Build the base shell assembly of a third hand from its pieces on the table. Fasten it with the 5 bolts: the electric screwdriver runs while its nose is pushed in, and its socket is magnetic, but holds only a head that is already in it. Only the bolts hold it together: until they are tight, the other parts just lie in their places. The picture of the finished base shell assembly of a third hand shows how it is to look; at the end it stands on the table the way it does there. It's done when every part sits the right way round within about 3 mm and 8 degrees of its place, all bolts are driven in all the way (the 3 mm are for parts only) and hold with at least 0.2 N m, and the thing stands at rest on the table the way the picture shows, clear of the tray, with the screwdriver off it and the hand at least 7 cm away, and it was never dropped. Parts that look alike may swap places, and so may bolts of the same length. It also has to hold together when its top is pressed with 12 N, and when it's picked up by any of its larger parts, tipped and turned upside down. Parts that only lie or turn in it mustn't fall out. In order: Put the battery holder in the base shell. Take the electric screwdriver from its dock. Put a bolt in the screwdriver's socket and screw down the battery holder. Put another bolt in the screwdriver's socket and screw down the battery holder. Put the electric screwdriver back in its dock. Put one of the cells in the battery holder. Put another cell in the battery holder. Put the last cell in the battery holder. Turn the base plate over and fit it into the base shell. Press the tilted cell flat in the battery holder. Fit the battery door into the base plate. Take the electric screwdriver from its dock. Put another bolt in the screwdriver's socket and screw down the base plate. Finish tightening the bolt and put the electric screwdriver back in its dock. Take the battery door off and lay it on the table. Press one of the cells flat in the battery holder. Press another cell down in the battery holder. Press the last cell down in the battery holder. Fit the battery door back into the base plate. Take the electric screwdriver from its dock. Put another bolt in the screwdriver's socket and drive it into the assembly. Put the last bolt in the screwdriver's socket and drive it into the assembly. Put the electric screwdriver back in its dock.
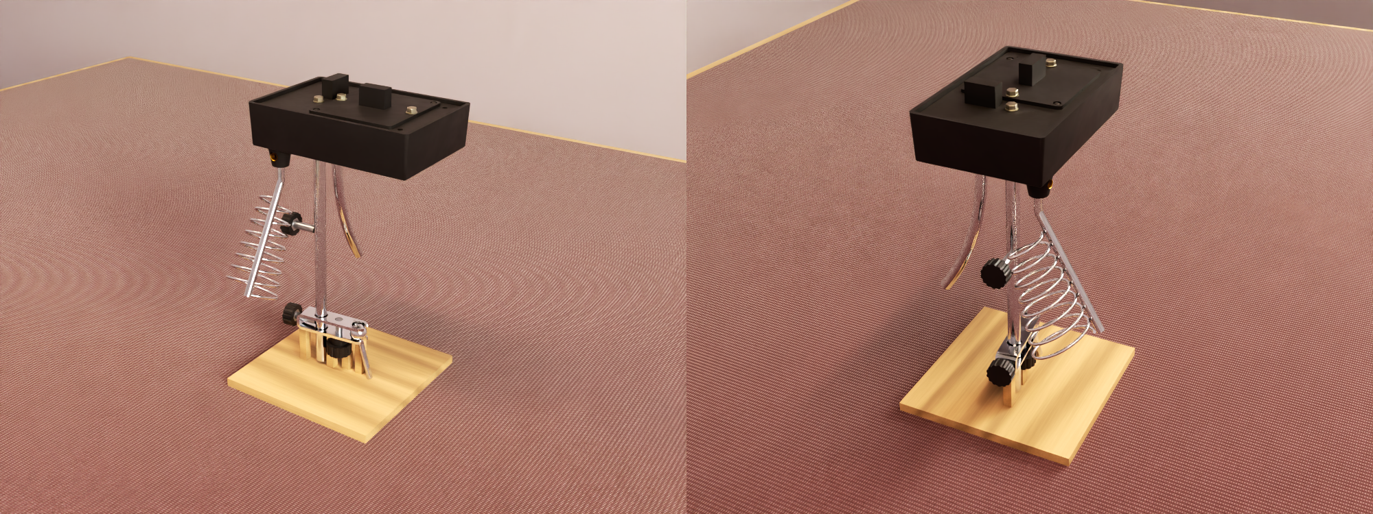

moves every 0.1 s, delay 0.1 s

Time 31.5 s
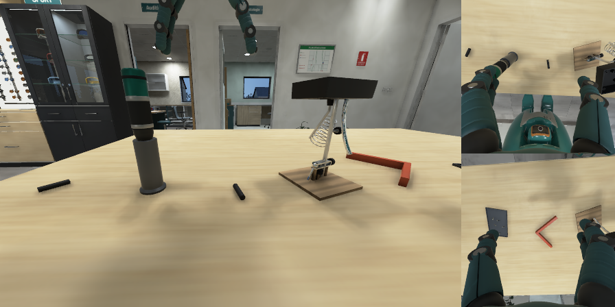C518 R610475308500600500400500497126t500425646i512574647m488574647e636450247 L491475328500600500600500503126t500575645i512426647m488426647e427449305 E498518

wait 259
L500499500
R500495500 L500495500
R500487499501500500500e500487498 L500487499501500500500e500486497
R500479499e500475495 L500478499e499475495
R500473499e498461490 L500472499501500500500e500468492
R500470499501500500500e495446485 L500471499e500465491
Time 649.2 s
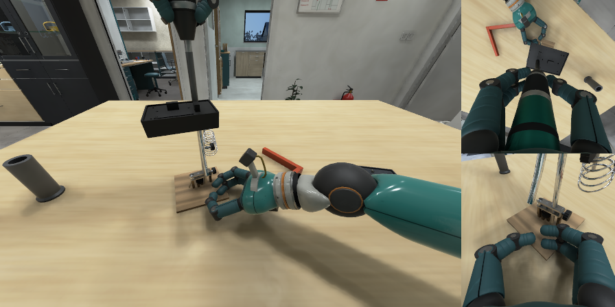C535 R491566309418545536540499592007t500488629i512511631m488511631e599529245 L485490319501600499414501449023t500520645i512481646m488480646e418442287 E500535

Rm500503502 Lt500476488i500516494m500524491
Rm500499500 Lt500486494i500507499m500519494
R503514497m500497498 L500502501t500492498i500506500m500509499e500505502
Rm500496498 Lt500495500i500506499m500506500
Rm500496498 Lt500495499i500507498m500507499
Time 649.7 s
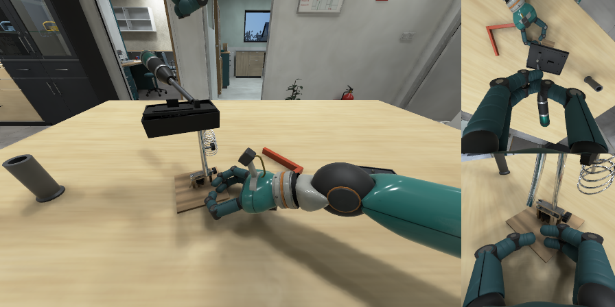C535 R490566310418544537540498592009t500488629i512511631m488515633e599529246 L485490319501600499414501449000t500495634i512500639m488500639e418442287 E500535

Rm500496499 Lt500495499i500507498m500507498
Rm500496499 Lt500494498i500507498m500507498
Rm500496499 Lt500493498i500507498m500507498
R503513496m500495499 Lt500492498i500508498m500508498
Lt500508507i500496505m500496505
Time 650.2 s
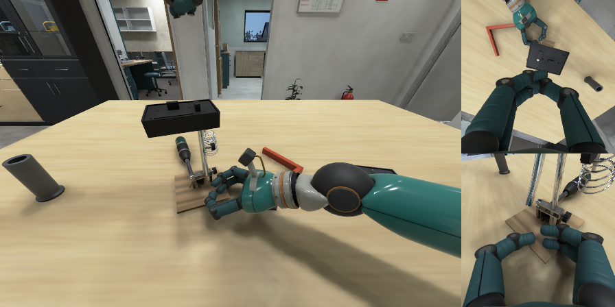C535 R490566310418544537540498592008t500488629i512511631m488514631e599529246 L485490319501600499414501449000t500490635i512507639m488506639e418443287 E500535

R503514496m500495499 Lt500516510i500489507m500489507
Rm500495499 Li500489506m500489506
Rm500495499
Rm500495499
hold
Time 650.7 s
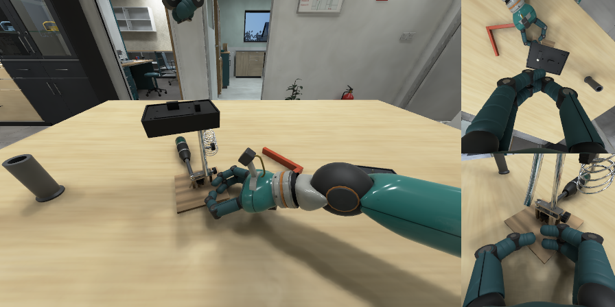C535 R490566310418544537540497592007t500488630i512511631m488512630e599529246 L485490319501600499414501449000t500495640i512504643m488503643e418443287 E500535

Rm500494500
hold
Rm500494499
hold
hold
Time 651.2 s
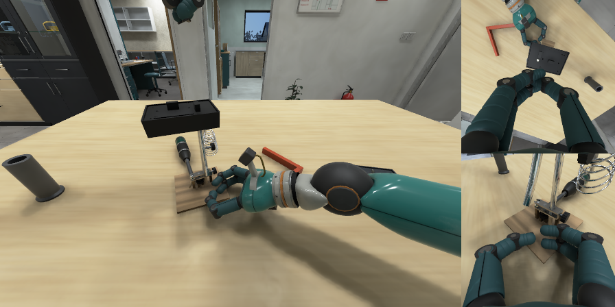C535 R490566310418544537540497592007t500488629i512511631m488511631e599529246 L485490319501600499414501449000t500495640i512503643m488503643e418443287 E500535

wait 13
Rm500495498
hold
hold
hold
hold
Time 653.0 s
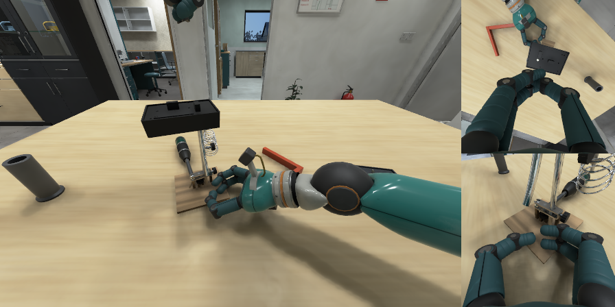C535 R490566310418544537540497592006t500488629i512511631m488511630e599529246 L485490319501600499414501449000t500495640i512503643m488503643e418443287 E500535

hold
Rm500496500
Rm500497500
Lt500503501i500497501m500498501
Rm500497501 Lt500497499i500502499m500502499
Lt500495497i500504498m500504498
Lt500494497i500505498m500505498
Rm500498501 Lt500499500i500501500m500501500
Lt500499500m500501500
Lt500503501i500497501m500497501
Lt500507503i500494502m500494502
Lt500506503i500495502m500495502
Lt500497498i500502499m500502499
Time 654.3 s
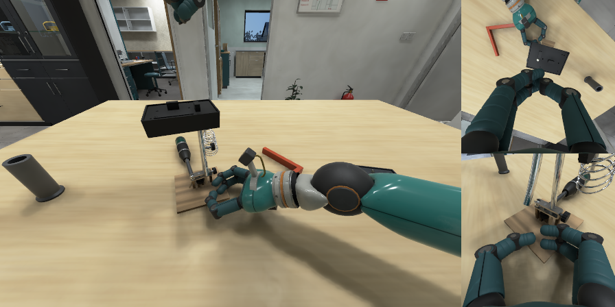C535 R491566310418544537540498592006t500488629i512511631m488510630e599529246 L485490319501600499414501449000t500499642i512501644m488501644e418443287 E500535

Rm500499502 Lt500496498i500503499m500504499
Lt500498499i500502499m500502499
hold
Lt500502501i500498501m500498501
Lt500501501i500499501m500499501
Lt500501500m500500501
Rm500500502 Lt500502501i500498501m500498501
Lt500507503i500494502m500495502
Lt500505503i500496502m500496502
Lt500503501i500497501m500497501
Lt500502501i500498501m500498501
Lt500505502i500496501m500496501
Lt500502501i500499501m500499501
Rm500500502 Lt500501500i500499500m500499500
Lt500499499i500501499m500501499
Lt500501500i500499500m500499500
Lt500495498i500503499m500504499
Rm500501502 Lt500492496i500506498m500506497
Lt500495497i500504498m500504498
Lt500505503i500496502m500496502
Lt500506503i500495502m500495502
Lt500502501i500497501m500498501
Lt500505502i500495502m500495502
Lt500504501i500497501m500497501
Lt500501500i500499500m500499500
Lt500498499i500502499m500502499
Lt500494497i500505498m500505498
Lt500493497i500505498m500505498
Lt500497498i500502499m500502499
Rm500500503 Lt500503501i500497501m500498501
Lt500505502i500496502m500496502
Lt500499500i500501500m500501500
Lt500496498i500503499m500503499
Lt500498499i500501499m500501499
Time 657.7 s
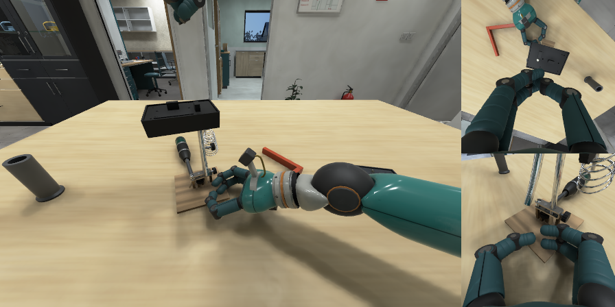C535 R491566310418544537540498592006t500488629i512511631m488511631e599529246 L485490319501600499414501449000t500498642i512502644m488502644e418443287 E500535

Lt500505502i500496502m500496502
Lt500504502
Lt500499500i500501500m500501500
Rm500501502 Lt500499500i500499500m500500499
Lt500503502i500497501m500497501
Lt500507503i500494502m500494502
Lt500503501i500498501m500498501
Lt500502501i500499501
Lt500499499i500501499m500501499
Li500501500m500501500
Rm500501503
Lt500496498i500503499m500503499
Lt500499500i500501500m500501500
Lt500501500i500499500m500499500
Lt500503501i500497501m500497501
Lt500504502i500496502m500496502
Lt500496498i500502499m500502499
Li500503499m500503499
Lt500499500i500500499m500501500
Lt500501501i500499501m500499501
Lt500502501i500498501m500498501
Lt500504502i500496502m500496501
Lt500507503i500494502m500494502
Lt500505503i500496502m500496502
Lt500501500i500499500m500499500
hold
Lt500505502i500497501m500497501
Lt500497498i500503499m500503499
Lt500494497i500504498m500505498
Lt500495497m500504498
Lt500498500i500501500m500501500
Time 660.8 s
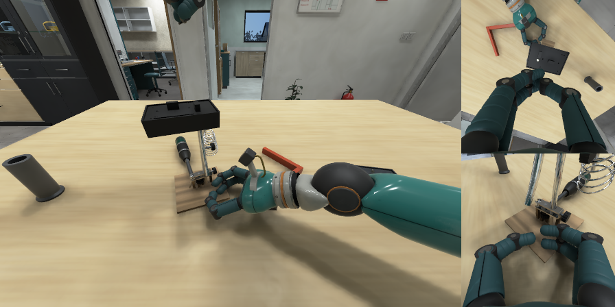C535 R490566310418544537540498592007t500488629i512511631m488511630e599529246 L485490319501600499414501449000t500498642i512502644m488502644e418443287 E500535

Lt500499500i500500501
Lt500501500m500499500
Lt500507503i500494502m500494502
Lt500507503i500494502
Lt500502501i500498501m500498501
Lt500498499i500502499m500502499
hold
Lt500501500i500499500m500500501
Lt500501500i500499500m500500501
Lt500499500i500499500
Lt500498499i500501500m500501499
Lt500499500i500500501m500500499
Lt500503502i500497502m500497501
Lt500503501i500498501
Lt500505502i500496501m500496502
Lt500506503i500495502m500495502
Lt500501500i500499500m500499500
Lt500499500i500501500m500501500
Li500501500m500501500
Lt500498499i500502499m500502499
Lt500506503i500495502m500495502
Lt500507503i500494502m500494502
Lt500504502i500496502m500496502
Lt500502501i500498501m500498501
Rm500500503 Lt500501500i500499500m500499500
Lt500503501i500498501m500498501
Lt500502501i500499501m500499501
Lt500497499i500502499m500502499
Rm500501503 Lt500499500i500501500m500501500
R503511496 L499499502500498500500t500502501i500498501m500498501
R504503496 L497497505500493500500t500515503i500486503m500486503
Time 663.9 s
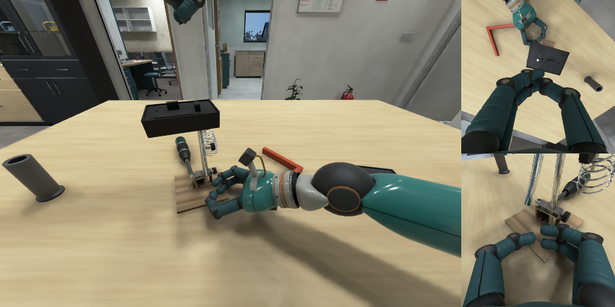C535 R491566310418544537540498592006t500488629i512511631m488511631e599529246 L485490319501600499414501449000t500498642i512502644m488501644e418443287 E500535

R509495494 L495499508499486500500t500529504i500476503m500477503
R522489491 L492508513499477500500t500533503i500471502m500471502
R533484489499500500500m500499499 L490516516500471501500i500469502m500469502
R540482487498501497500m500499497 L489521516500468501500t500517500
R541477490496501493500 L489522517500468500500
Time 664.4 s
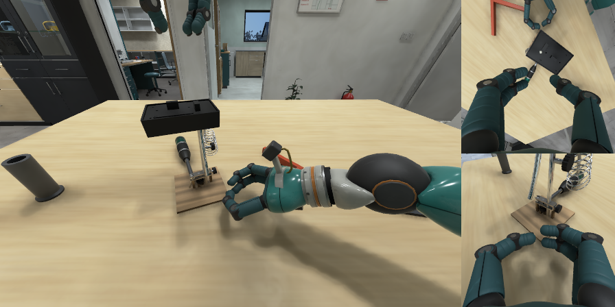C535 R502560305419547536540499592007t500488629i512511631m488512633e608525242 L481493325501600499440500420041t500529646i512472647m488472647e417444287 E500535

R539471496493501487500e529464505 L489522517500468500500e498507500
R537466503491501483500 L488521518499468500500
R537465505490502481500 L488521518499468500500
R537466505489502481500 L488523517500468501500
R537465505489502481500 L489520517500468501500
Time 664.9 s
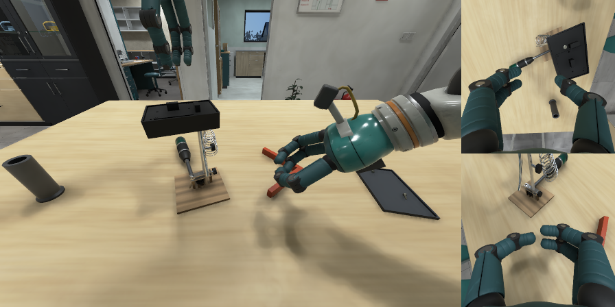C535 R522546304434569531543500590006t500488629i512511631m488511631e622506245 L475504333501600498491499400054t500536646i512465647m488465647e416449288 E500535

R537465505490502480500 L489520517500468500500
R537466505490501480500 L489521516500468500500e501507502
R537466506489501480500 L489520516500468500500
R538465508489502480500 L489520516500468500500
R537464508489502481500 L489520516500468501500
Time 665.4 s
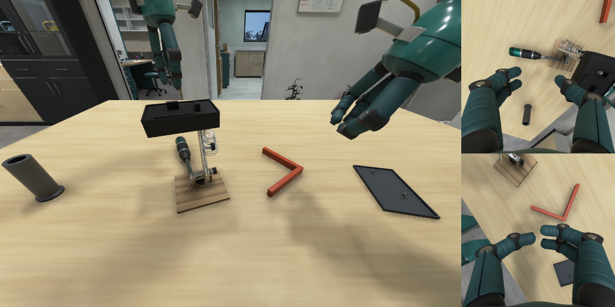C535 R545525307468594516547501588006t500488629i512511631m488511631e626482255 L469515343501600499555498417054t500536646i512465647m488465647e417453289 E500535

R535465507489502481500 L490521515500468501500
R532468506490501482500 L493522512501468500500
R525475505492501485500e490477513 L495526508501468500500e504510501
R517483503495501489500 L497528505500468500500
R509491501 L498528505500467500500
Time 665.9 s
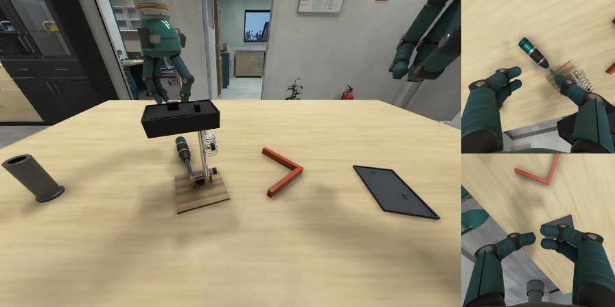C535 R563509309499600500550500586006t500488629i512511631m488511631e621468264 L464528350501600500593499464054t500536646i512465647m488465647e420460290 E500535

L498529504500467501500
L498527504500468501500
L498527504501469500500
L498530504501472500500
L498531503500478500500e508515501
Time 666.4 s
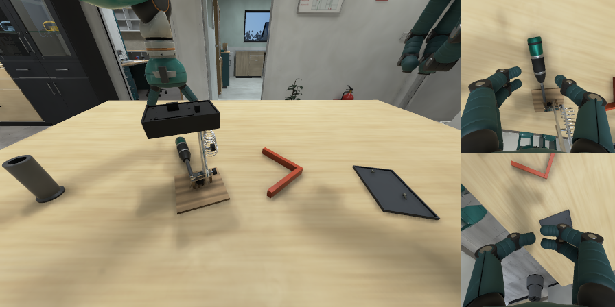C535 R564508309501600499550500586006t500488629i512511631m488511631e621466264 L463543352500600501597500524054t500536646i512465647m488465647e423468291 E500535

Re500497501 L499529502500488500500
L500521501500496500500
L500511500
hold
hold
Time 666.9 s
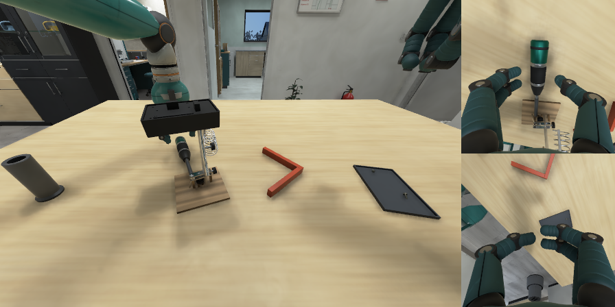C535 R564507309501600499550500586006t500488629i512511631m488511631e621464264 L463554353500600500592500539054t500536646i512465647m488465647e426474291 E500535

hold
hold
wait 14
L500505500
L500511500
L500514500
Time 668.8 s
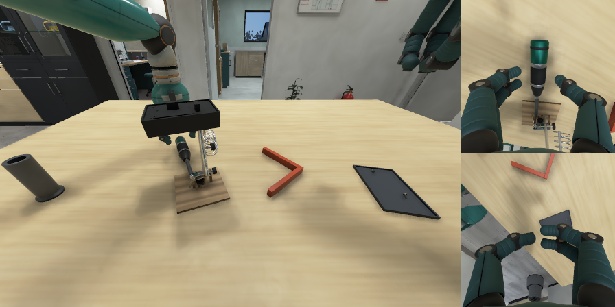C535 R564507309501600499550500586006t500488629i512511631m488511631e621464264 L463554353500600500592500539054t500536646i512465647m488465647e426475291 E500535

L500514500499500500500
L501514499
L500513499
L500511500
L500511500
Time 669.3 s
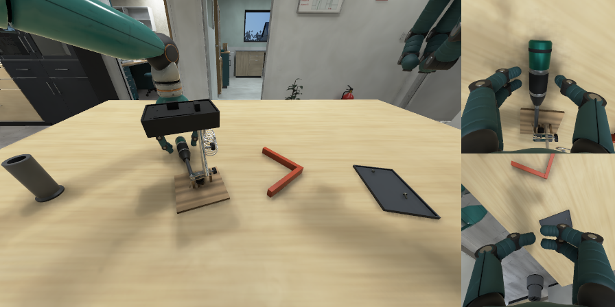C535 R564507309501600499550500586006t500488629i512511631m488511631e621464264 L463562353500600499592500539054t500536646i512465647m488465647e429480291 E500535

L500508500
hold
hold
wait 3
Lt500491500i500509500m500509500
Lt500488500i500512500m500512500
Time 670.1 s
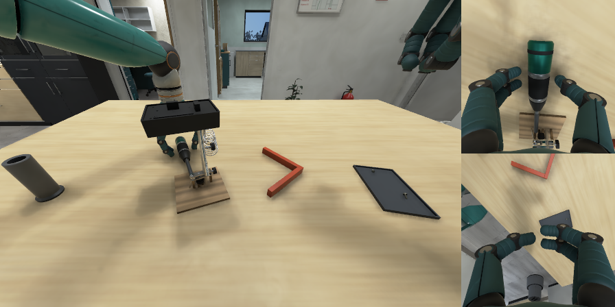C535 R564507309501600499550500586006t500488629i512511631m488511631e621464264 L463565353500600499592500539054t500536646i512465647m488465647e430482291 E500535

Lt500488500i500512500m500512500
Lt500496499i500503499m500503499
Lt500488496i500510497m500510497
Lt500479492i500517495m500516495
Lt500473488i500522492m500522492
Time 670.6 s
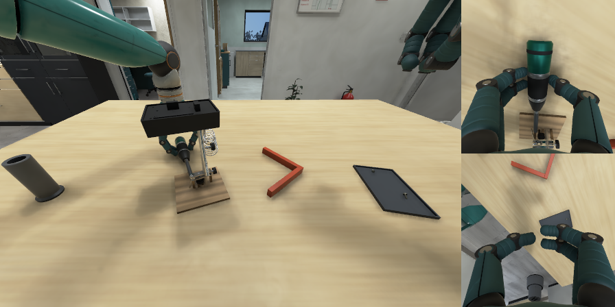C535 R564507309501600499550500586006t500488629i512511631m488511631e621464264 L463565353500600499592500539030t500524645i512477646m488477646e430482291 E500535

Lt500474488
hold
Lt500475489
Li500520493
Lm500520493
hold
hold
hold
Lt500476490
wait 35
L500499502
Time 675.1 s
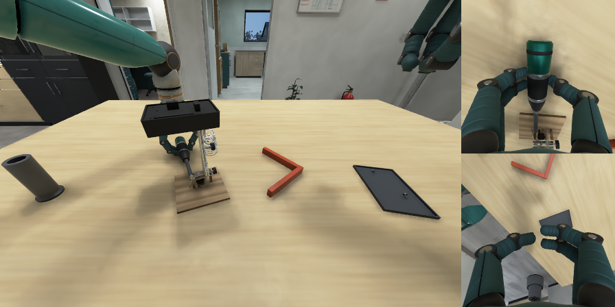C535 R564507309501600499550500586006t500488629i512511631m488511631e621464264 L463565353500600499592500539028t500522644i512478646m488478646e430482291 E500535

L497497507
L494495511500501500500
L493494511500504500500
L491492508500508500500
L489490504500514500500
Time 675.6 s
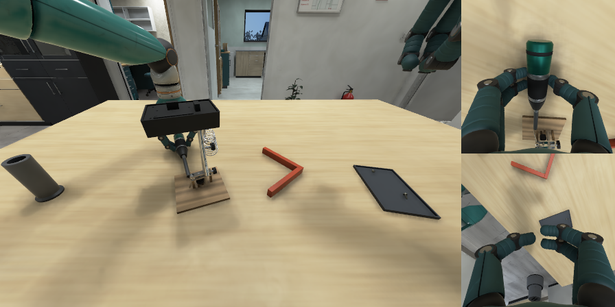C535 R564507309501600499550500586006t500488629i512511631m488511631e621464264 L461564356500600499593500536028t500522644i512478646m488477646e434482291 E500535

L487489501500518500500
L486488498500520500500
L485485496500520500500e479486499
L483480493500519500500
L482473491500517500500
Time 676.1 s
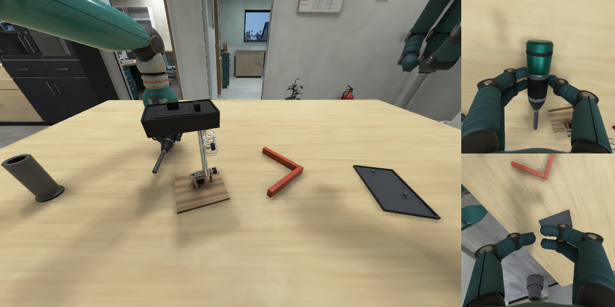C535 R564507309501600499550500586006t500488629i512511631m488511631e621464264 L453557357500600499600500501028t500522644i512478646m488477646e427478291 E500535

L485467491499513500500
L490461494499508500500
R500500500 L495459496m500521492
L498457496
L499456496500500500500e492473497
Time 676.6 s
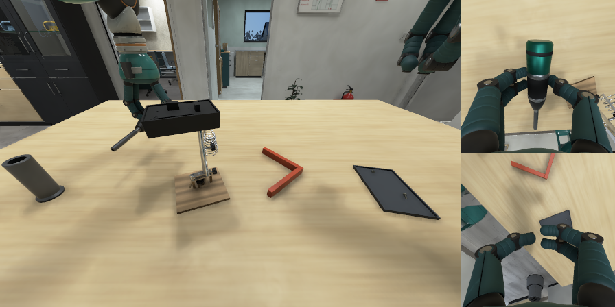C535 R564508309501600499550500586006t500488629i512511631m488511631e621465264 L447538353500600499599500484028t500522644i512478646m488478646e414467288 E500535

L499454495
L498454495
L496456493t500477491
L492455490
L487455485
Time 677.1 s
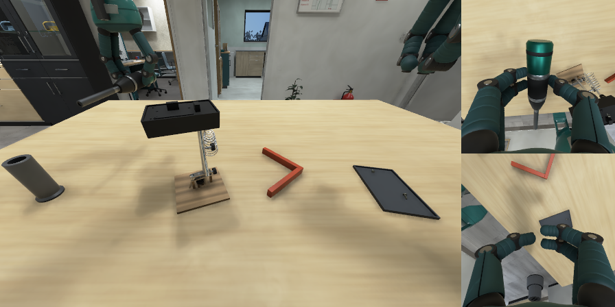C535 R564508309501600499550500586006t500488629i512511631m488511631e621465264 L445513350500600500599500484028t500523645i512478646m488478646e409453286 E500535

L482458480e479476484
L479462476i500519494m500520493
L478463475i500518494m500519493
L480466477t500477491
L483473481
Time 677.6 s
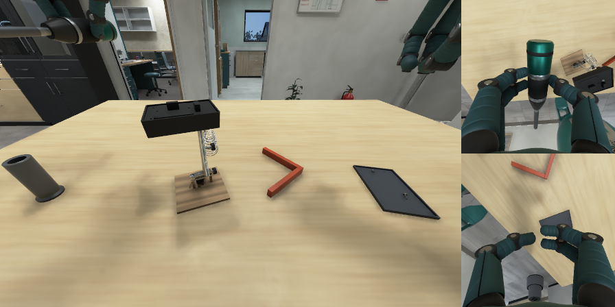C535 R564507309501600499550500586006t500488629i512511631m488511631e621465264 L436493339500600500599500484028t500523645i512478646m488478646e397442276 E500535

L488481487
L494491494i500517494m500518493
L499497498t500478491
hold
hold
hold
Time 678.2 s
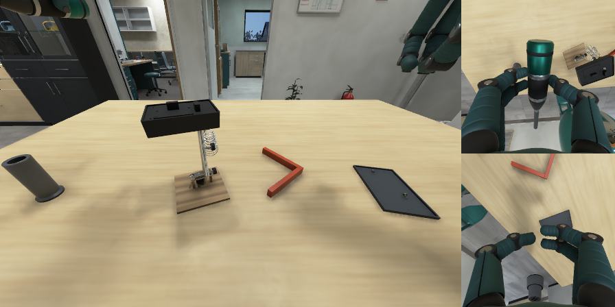C535 R564507309501600499550500586006t500488629i512511631m488511631e621465264 L431485333500600500599500484028t500523645i512478646m488478646e391438271 E500535

hold
hold
hold
Lt500477491
hold
hold
hold
hold
hold
Lt500478491
hold
hold
hold
hold
hold
hold
hold
hold
hold
Lm500519493
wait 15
B499503500
B497508500
B494514500
B492521500
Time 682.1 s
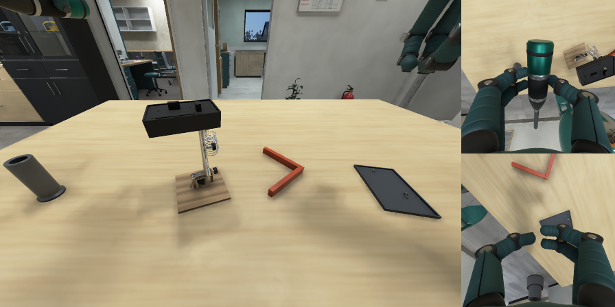C535 R564508309501600499550500586006t500488629i512511631m488511631e620464264 L431485333499600499599500484028t500523645i512478646m488478646e391438271 E500535

Li500517495 B490526500
B489530501
B488532501
B487533500
B487534500
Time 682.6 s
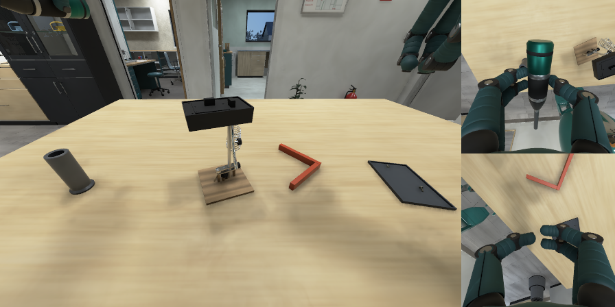C535 R564507309501600499550500586006t500488629i512511631m488511631e621465264 L431485333500600499599500484028t500523645i512478646m488478646e391438271 E500535

B487533500
Lm500518493 B488530501
B490526501
B492522500
B494516500
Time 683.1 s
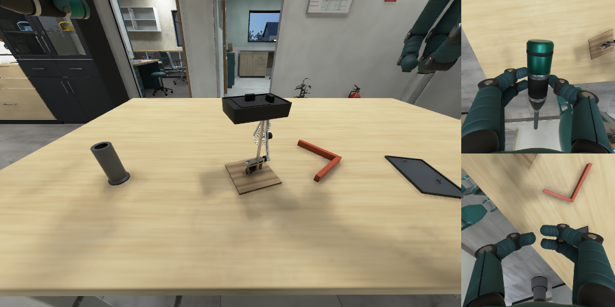C535 R564507309501600499550500586006t500488629i512511631m488511631e621465265 L431485333500600500599500484028t500523645i512478646m488478646e392438271 E500535

B496510500
hold
hold
hold
hold
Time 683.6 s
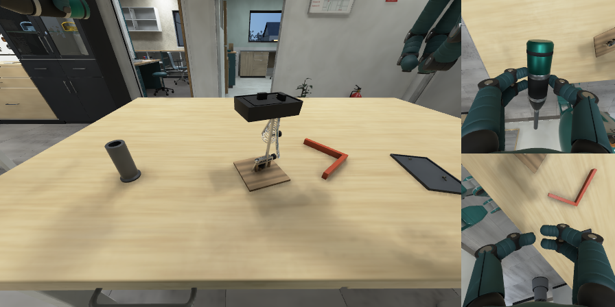C535 R564507309501600499550500586006t500488629i512511631m488511631e621465264 L431485333500600500599500484028t500523645i512478646m488478646e391439271 E500535

hold
Lt500478492
hold
hold
Li500516494
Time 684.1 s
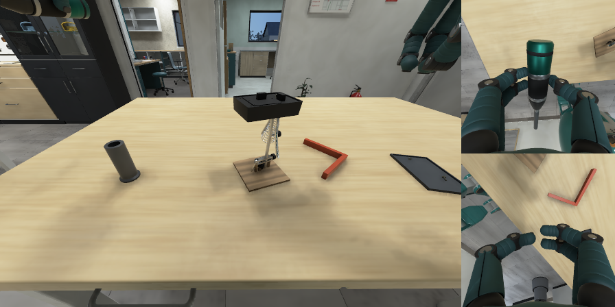C535 R564507309501600499550500586006t500488629i512511631m488511631e621465264 L431485333500600500599500484028t500523645i512478646m488478646e391438271 E500535

L500499500t500479492i500516495
Li500515495m500517494
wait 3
L500500499502503497500t500480492
L500501498505507491500
L499503496508512485500
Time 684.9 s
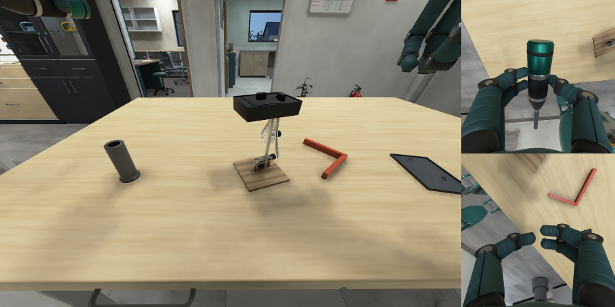C535 R564507309501600499550500586006t500488629i512511631m488511631e621465264 L431486333501600501598499482028t500523645i512478646m488478646e390439270 E500535

L499504495511516480500
L499504495513518477500
L499505495513519476500
L499506495514519476500
L500507495515518476500
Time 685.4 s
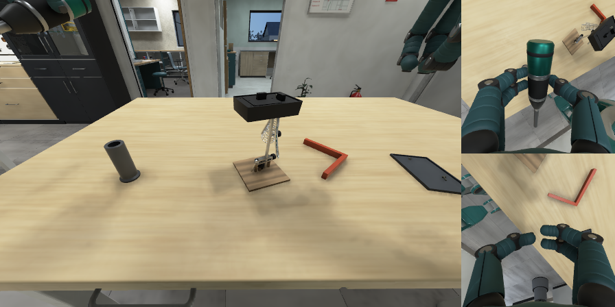C535 R564507309501600499550500586006t500488629i512511631m488511631e621465264 L432488331540591514583472451028t500523645i512478646m488478646e376446257 E500535

L500507495517517477500
L500507495519515477500
L500507496521513478500
L500507496523511479500e491518484
L501507496522509480500
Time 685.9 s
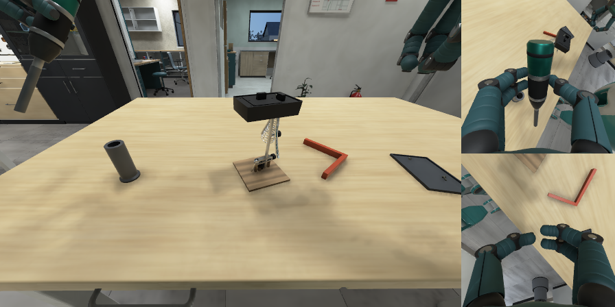C535 R564507309501600499550500586006t500488629i512511631m488511631e621465264 L433491329575562521551464422028t500523645i512478646m488478646e367456244 E500535

L502506497520507482500e495534492
L502507497519507483500e498551494
L501507497521507482500e503562496
L501507497522507481500e510564498
L500515497515505486500e513554500
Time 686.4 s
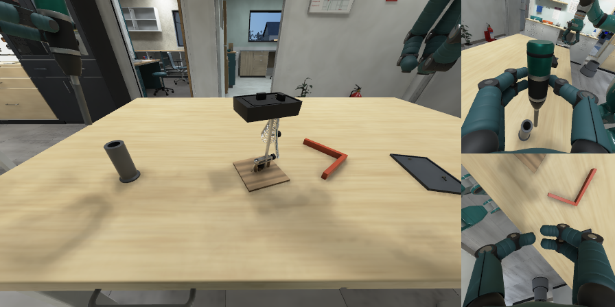C535 R564507309501600499550500586006t500488629i512511631m488511631e621464264 L434495327595518524526488404028t500523645i512478646m488478646e365479240 E500535

L500517498508502492500
L501513499504501497500
hold
L501500500500500500500
hold
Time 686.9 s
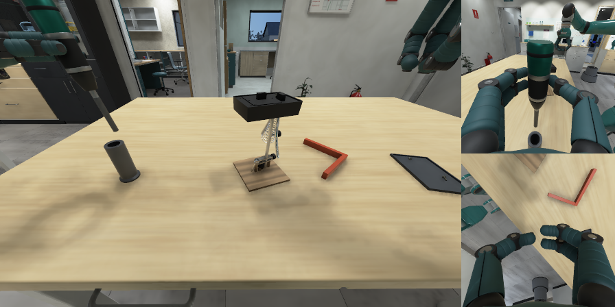C535 R564507309501600499550500586006t500488629i512511631m488511631e621464264 L434501326598500521521501402028t500523645i512478646m488478646e370495240 E500535

hold
L500499500
hold
hold
hold
hold
hold
L500499500
Lt500479492
hold
hold
hold
Lt500480492
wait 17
Lt500479492
hold
hold
hold
Li500514496
hold
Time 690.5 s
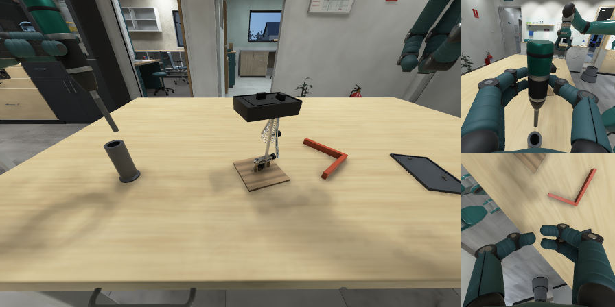C535 R564507309501600499550500586006t500488629i512511631m488511631e621465264 L434501326598500521521500402028t500523645i512478646m488478646e370495240 E500535

hold
Lt500480492
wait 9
Li500515495
hold
hold
L500500500e501503500
L500502501499500503500
L499505501498500506500e500499501
